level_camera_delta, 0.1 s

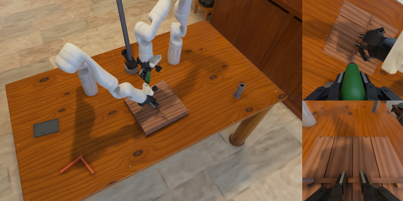R 30 1116 785, 55 77 33, 51 0 -86, 31. L -20 963 864, 2 100 0, -55 1 -84, 37. Camera 1966, 0 82 58, 100 -1 0

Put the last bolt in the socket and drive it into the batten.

R499500500500500500497 L507474496500500500463
